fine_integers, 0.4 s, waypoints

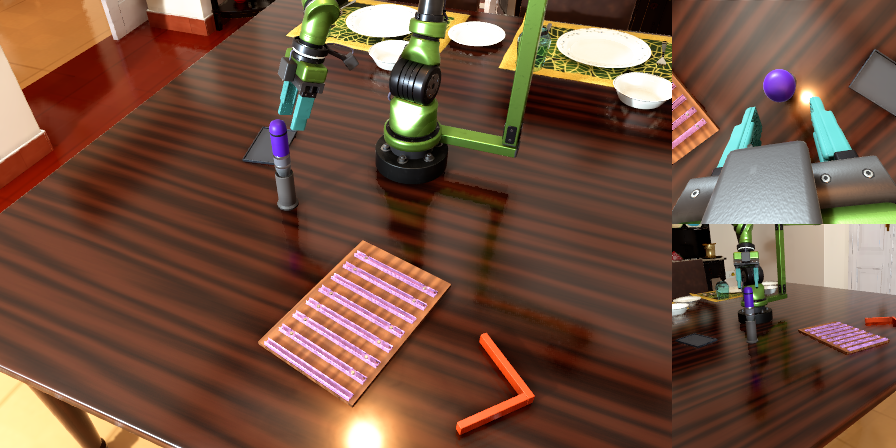R 217 -185 216, 27 -23 -94, -64 -77 1, 54. Camera 1064 321 819, -66 -33 -68, -41 91 -4
21746,-18502,21599,27968,-10058,5056,5424

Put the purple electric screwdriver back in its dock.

16668,-14232,23256,27986,-10065,5003,5424
